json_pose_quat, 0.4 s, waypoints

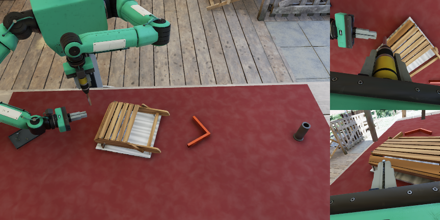R 506 -100 114, 3 99 -11, 100 -3 -3, 2. L 498 -57 290, -1 1 -100, 3 100 1, 34. Base. Camera 1401 -94 1136, -58 27 -77, 41 91 1
{"right": {"position": [0.506, -0.100, 0.114], "rotation": [0.472, -0.543, -0.511, -0.470], "gripper": 0.002}, "left": {"position": [0.498, -0.057, 0.290], "rotation": [0.004, -0.015, -1.000, -0.003], "gripper": 0.034}, "base": [0.000, 0.000, 0.000]}

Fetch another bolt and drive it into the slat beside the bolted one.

{"right": {"position": [0.506, -0.090, 0.116], "rotation": [0.467, -0.533, -0.517, -0.479], "gripper": 0.000}, "left": {"position": [0.505, -0.081, 0.275], "rotation": [0.001, -0.015, -1.000, -0.001], "gripper": 0.000}}
